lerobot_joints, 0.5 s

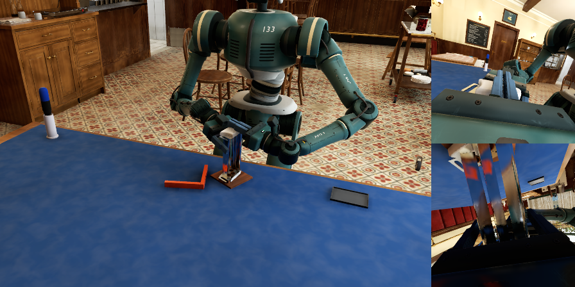R joints 13 17 -40 111 52 -44 151, 417 74 135, 38 86 -34, -92 40 0, 100. L joints 37 43 -62 88 -14 63 -112, 407 50 205, -14 -96 23, -99 14 0, 5. Torso joints 403. Base. Camera 1423 457 670, -81 -37 -44, -42 91 1
{"right_j1.pos": 12.6, "right_j2.pos": 17.0, "right_j3.pos": -39.7, "right_j4.pos": 110.9, "right_j5.pos": 51.7, "right_j6.pos": -43.7, "right_j7.pos": 150.6, "right_grip.pos": 90, "left_j1.pos": 37.4, "left_j2.pos": 42.6, "left_j3.pos": -62.4, "left_j4.pos": 88.2, "left_j5.pos": -14.1, "left_j6.pos": 62.8, "left_j7.pos": -111.9, "left_grip.pos": 5, "t1.pos": 402.6, "forward.pos": 0.0, "left.pos": 0.0, "turn_left.pos": 0.0}

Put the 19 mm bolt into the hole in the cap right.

{"right_j1.pos": 12.6, "right_j2.pos": 17.0, "right_j3.pos": -39.7, "right_j4.pos": 110.9, "right_j5.pos": 51.7, "right_j6.pos": -43.7, "right_j7.pos": 150.6, "right_grip.pos": 90, "left_j1.pos": 37.2, "left_j2.pos": 42.3, "left_j3.pos": -62.4, "left_j4.pos": 87.6, "left_j5.pos": -14.4, "left_j6.pos": 63.1, "left_j7.pos": -112.0, "left_grip.pos": 0, "t1.pos": 402.4, "forward.pos": 0.1, "left.pos": -0.1, "turn_left.pos": 0.0}
